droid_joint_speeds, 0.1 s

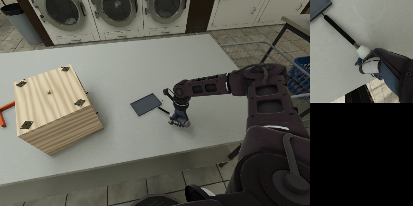R joints 74 59 -111 89 99 -64 104, 388 -250 30, -32 71 -63, -2 -67 -74, 0, tips 29 53 86, 16 30 59, 5 29 59, -8 26 55, -18 25 53. Torso joints 680. Base. Head -26 51. Camera 119 -36 635, 56 -27 -78, -44 -90 0

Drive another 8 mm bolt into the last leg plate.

[-0.01, -0.03, 0.01, -0.04, 0.01, 0.00, 0.00, 1.00, 0.000, 0.000, 0.000, 0.000, 0.000, 0.000, 0.000, 0.000, 0.000, 0.000, 0.000, 0.000, 0.000, 0.000, 0.000, 0.000, 0.000, 0.000, 0.00, 0.00, 0.00]
